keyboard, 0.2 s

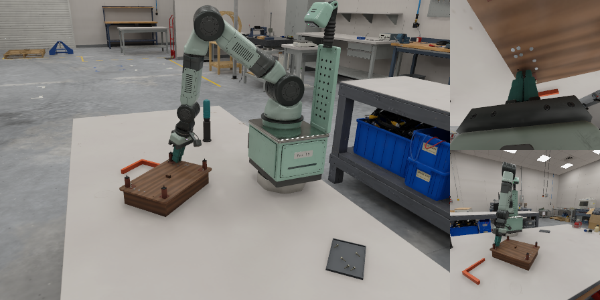R -192 574 1333, -26 95 18, -57 0 -82, 6. Camera 659, 0 37 93, 100 -1 0

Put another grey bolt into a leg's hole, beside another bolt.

> f3 x6
